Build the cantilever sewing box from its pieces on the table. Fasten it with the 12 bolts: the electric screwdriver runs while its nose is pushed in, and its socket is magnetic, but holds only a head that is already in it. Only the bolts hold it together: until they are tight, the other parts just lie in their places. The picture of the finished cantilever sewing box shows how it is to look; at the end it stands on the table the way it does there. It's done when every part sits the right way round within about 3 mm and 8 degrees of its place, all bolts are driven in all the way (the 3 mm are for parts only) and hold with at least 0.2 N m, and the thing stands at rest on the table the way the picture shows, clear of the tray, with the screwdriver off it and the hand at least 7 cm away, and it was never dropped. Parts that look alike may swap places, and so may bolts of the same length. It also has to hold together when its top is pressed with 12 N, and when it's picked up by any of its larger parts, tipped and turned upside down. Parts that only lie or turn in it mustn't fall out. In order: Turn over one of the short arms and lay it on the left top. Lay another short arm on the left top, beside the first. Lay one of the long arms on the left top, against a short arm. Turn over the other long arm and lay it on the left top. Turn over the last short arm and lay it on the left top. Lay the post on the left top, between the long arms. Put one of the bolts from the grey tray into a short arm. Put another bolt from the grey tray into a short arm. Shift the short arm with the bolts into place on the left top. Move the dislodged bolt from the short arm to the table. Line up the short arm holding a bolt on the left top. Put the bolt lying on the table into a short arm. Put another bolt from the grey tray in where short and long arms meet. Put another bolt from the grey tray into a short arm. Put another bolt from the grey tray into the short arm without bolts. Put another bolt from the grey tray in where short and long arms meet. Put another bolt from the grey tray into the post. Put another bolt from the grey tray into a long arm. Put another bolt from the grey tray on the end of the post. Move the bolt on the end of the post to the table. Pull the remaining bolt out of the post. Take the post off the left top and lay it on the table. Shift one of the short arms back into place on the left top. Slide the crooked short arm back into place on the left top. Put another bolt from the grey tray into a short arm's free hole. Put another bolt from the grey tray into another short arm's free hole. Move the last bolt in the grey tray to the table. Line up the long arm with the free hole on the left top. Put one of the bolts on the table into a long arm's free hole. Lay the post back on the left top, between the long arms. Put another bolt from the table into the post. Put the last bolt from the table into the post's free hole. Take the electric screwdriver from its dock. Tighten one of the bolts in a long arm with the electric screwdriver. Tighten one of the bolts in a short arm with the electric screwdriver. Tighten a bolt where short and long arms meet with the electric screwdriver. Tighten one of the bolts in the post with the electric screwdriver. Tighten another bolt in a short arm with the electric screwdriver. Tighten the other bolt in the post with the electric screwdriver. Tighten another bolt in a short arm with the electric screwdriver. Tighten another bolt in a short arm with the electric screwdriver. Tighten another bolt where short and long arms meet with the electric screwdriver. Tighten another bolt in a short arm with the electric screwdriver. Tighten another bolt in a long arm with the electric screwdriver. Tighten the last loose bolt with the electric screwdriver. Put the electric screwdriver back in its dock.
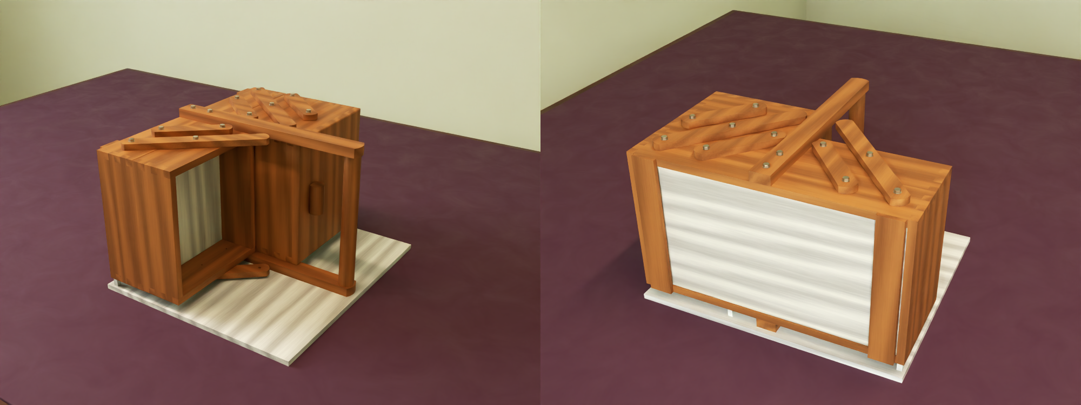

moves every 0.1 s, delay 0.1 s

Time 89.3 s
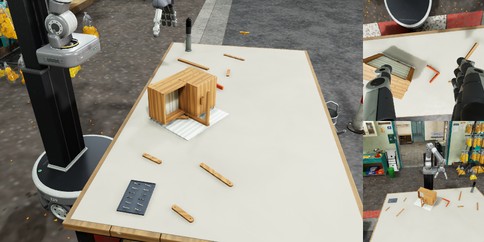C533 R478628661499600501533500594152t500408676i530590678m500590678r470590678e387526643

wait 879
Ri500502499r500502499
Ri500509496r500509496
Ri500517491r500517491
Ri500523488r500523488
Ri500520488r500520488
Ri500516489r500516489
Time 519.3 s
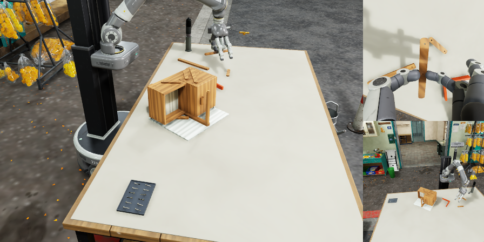C533 R556682713502600497538497407011t500480658i530608669m500515660r470608669e461584732

R489488477501517501500
R489488477501517501500
R489487476501517500500
R489487476501517500500
R489488476500518500500
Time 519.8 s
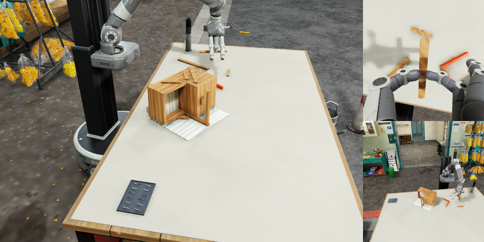C533 R549675700501600499505499400011t500480658i530608669m500515660r470608669e457580728

R489490477500518500500
R489489477500517501500
R489488476500517501500
R489489476500517500500
R489489476500517500500
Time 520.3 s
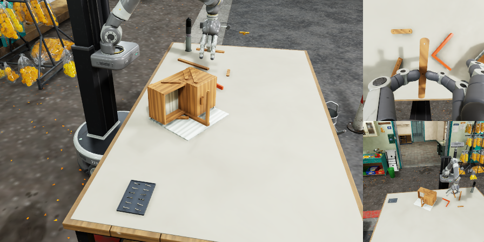C533 R543669686500600500470500405011t500480657i530608669m500514660r470608669e454578726

R488489477500517500500
R488489478500517500500
R488488478500518501500
R489489477500518501500
R489490475499517500500
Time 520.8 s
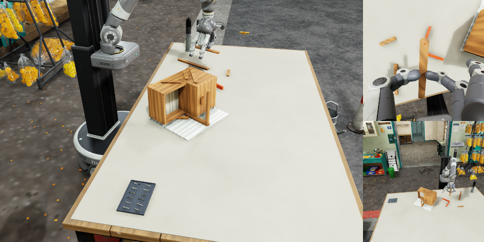C533 R536663674500600500440500420011t500480657i530608669m500514660r470608669e451576723

R488490476500517500500
R488491476500517500500
R490494476500517500500
R490496477500517501500
R489498477500517501500
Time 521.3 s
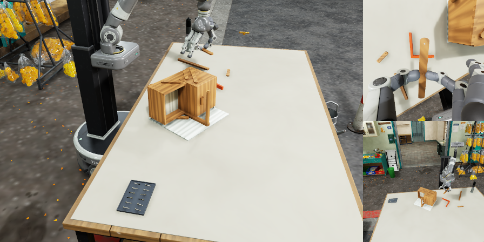C533 R529658660500600500416500445011t500480657i530608669m500514660r470608669e451576720

R489499478500517500500
R489499477499518500500
R489499476499518500500
R489499476500517500500
R488499476500517500500
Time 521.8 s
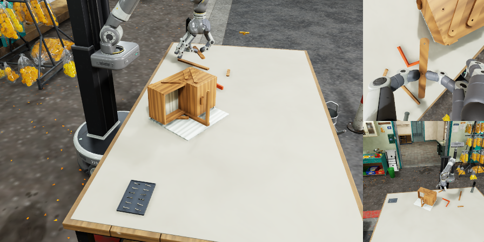C533 R523657647500600499403499477011t500480657i530608669m500514660r470608669e453578717

R488499475499517500500
R490498476499517501500
R490498477500518501500
R490499477500518500500
R489499476500517500500
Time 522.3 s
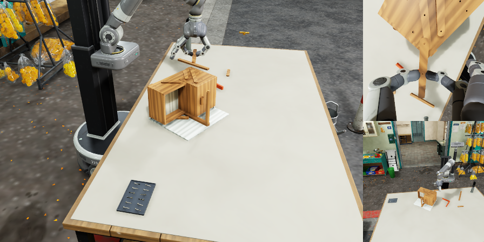C533 R516656634498600499401498511011t500480657i530608669m500514660r470608669e456581712

R489499476500517501500
R489499476500517501500
R490500477500517501500
R489499476500517501500
R489499476500517500500
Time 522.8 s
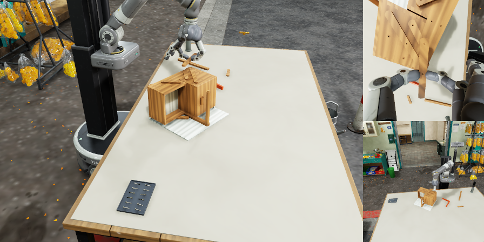C533 R510656621497600500410497544011t500480657i530608669m500514660r470608669e460586705

R489499477500518500500
R489498477500518501500
R489499477501517501500
R488499476501517500500
R488499476500517500500
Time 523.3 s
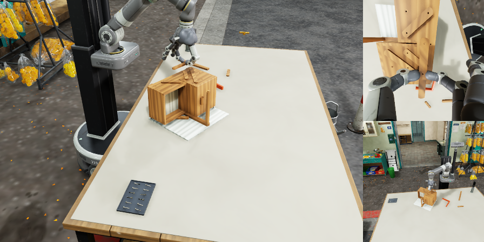C533 R504655608496600503430495572011t500480657i530608669m500514660r470608669e463592695

R489500476500517500500
R489500476500517500500
R488500476501517500500
R489500477501518500500
R489500476500518500500
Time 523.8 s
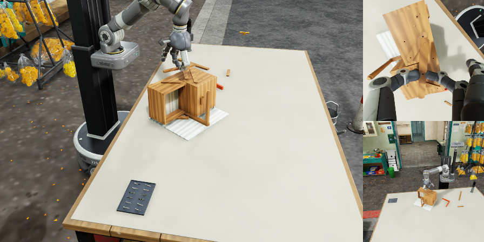C533 R497655595497600505458494591011t500480657i530608669m500514660r470608669e463599682

R488499477500517500500
R488499477501517500500
R489499478501516500500
R490499480500514500500
R492499485500511500500
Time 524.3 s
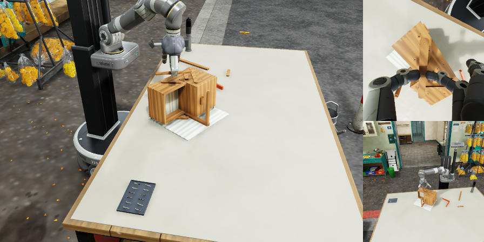C533 R491654583498600507491492599011t500480657i530608669m500514660r470608669e458607667

R495499490500508500500
R498499494500504499500
R499499497
R499500499500500500500
hold
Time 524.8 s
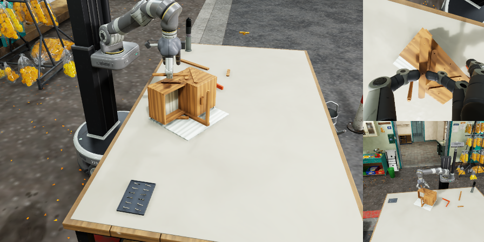C533 R489654578499600508504492600011t500480657i530608669m500514660r470608669e455611661

hold
hold
hold
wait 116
R500504500
R500513500500501500500
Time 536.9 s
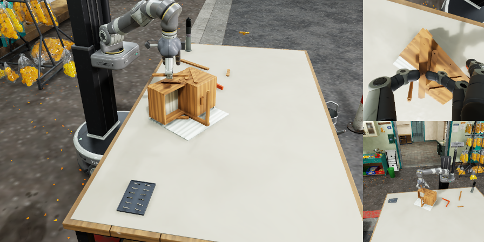C533 R489654578499600508504492600011t500480657i530608669m500514660r470608669e455611660

R501520501
R501520501500500501500
R500517501
R500514501
R501509501
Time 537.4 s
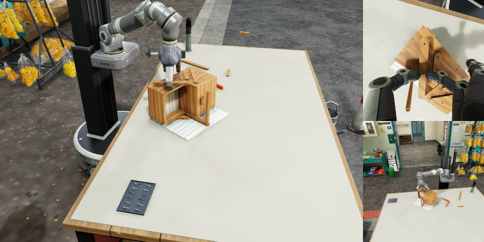C533 R489664578498600508504492600011t500480657i530608669m500514660r470608669e459612664

R500504500
hold
hold
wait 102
R500501500
R500503500
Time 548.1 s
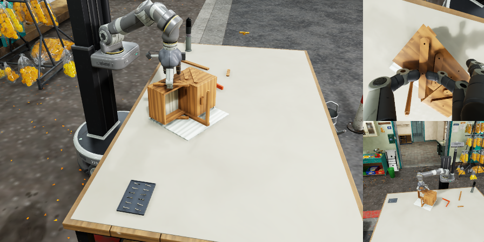C533 R489666578498600508504492600011t500480657i530608669m500514660r470608669e460612665

R500504500
R500503500
hold
hold
R500500500
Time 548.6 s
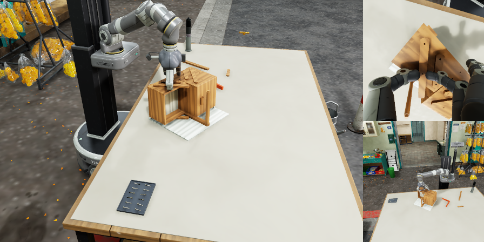C533 R489667578498600508504492600011t500480657i530608669m500515660r470608669e460612665

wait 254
Rm500498499
Rt500501500m500499500
Rt500499500m500501500
Rt500497500m500503500
hold
Rt500499500i500504498m500503500r500504498
Ri500510493r500510493
Ri500512492r500512491
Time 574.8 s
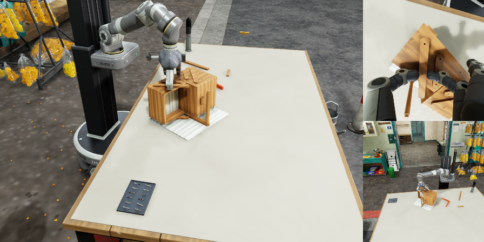C533 R489667578498600508504492600016t500478658i530610668m500517660r470610668e460612665

R500498501i500511492r500511491
R500496501
R500493500i500504497r500505496
R500490500500497500500i500503498m500501500
R502488501500493500500
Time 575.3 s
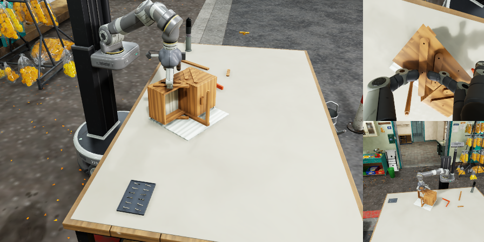C533 R489665578498600508504492600016t500479657i530623658m500518660r470623658e460612665

R503487502499488500500i500501499r500501499
R504488502499482500500
R504491502499476500500
R505495502499472500500
R506497503499470499500
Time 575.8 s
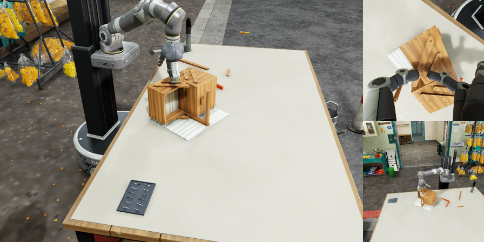C533 R491659579496600505470494595017t500479657i530625657m500519660r470624657e458610665

R507498503499469499500
R506499502499470499500
R506499502499470499500
R506499502499470499500
R506498503500470498500
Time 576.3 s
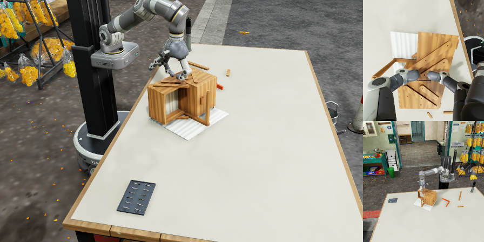C533 R494658579496600501421496561017t500479657i530625657m500519660r470624657e458606667

R506498503500470498500
R506498502499470499500
R507498502500469499500
R506499502500469499500
R505499502500470499500
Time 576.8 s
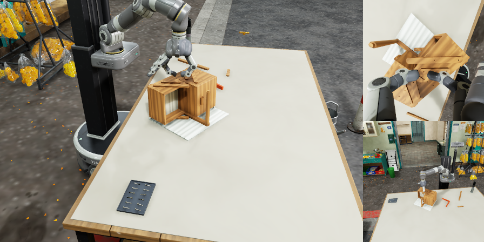C533 R498658580498600499400498505017t500479657i530625657m500519660r470624657e456604668

R506499503500470499500
R507499502500470499500
R506500502500470500500
R506500503500470500500
R507500503501470500500
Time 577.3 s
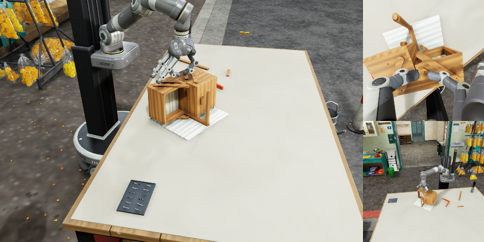C533 R502658581500600499414499448017t500479657i530625657m500519660r470624657e455603668

R507500502500470500500
R506500502500470500500
R505499503500470500500
R505500501500470500500
R506500502500469500500
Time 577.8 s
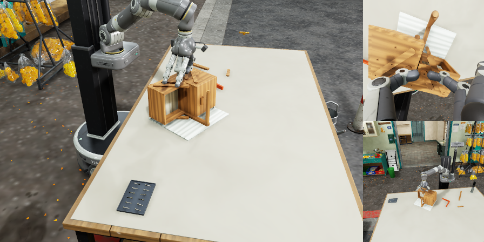C533 R506657582500600499458499409017t500479657i530625657m500519660r470624657e454603666

R507500503500469500500
R507500503500470500500
R506501503500470500500
R506501503500470500500
R506501503499470500500
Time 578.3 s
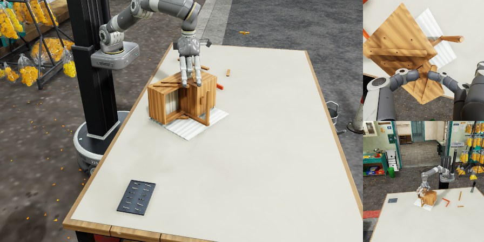C533 R510658584500600499518499402017t500479657i530625657m500519660r470624657e454604665

R506501502499470499500
R506501503499469499500
R505500503499470499500
R506500503499470500500
R506500502499470500500
